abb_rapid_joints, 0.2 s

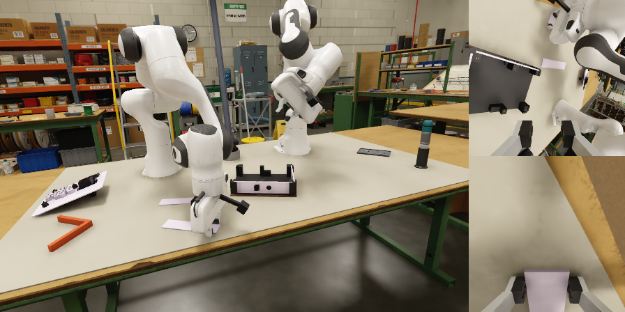R joints 4 38 6 117 -8 25 -41, 633 -256 772, 0 0 -100, 83 -55 0, 43. L joints -8 -7 35 139 69 47 -23, 481 55 1044, 0 -70 -71, -1 -71 70, 30. Camera 1278 -384 1172, -91 29 -29, 32 95 -5
T_ROB_R: MoveAbsJ [3.9,37.9,5.7,117.4,-8.0,25.1,-40.8], vmax, fine, tool0;
T_ROB_R: g_MoveTo 42.8;
T_ROB_L: MoveAbsJ [-7.8,-7.3,35.0,139.1,69.0,46.6,-22.9], vmax, fine, tool0;
T_ROB_L: g_MoveTo 30.1;

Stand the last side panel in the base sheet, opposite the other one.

T_ROB_R: g_MoveTo 32.3;
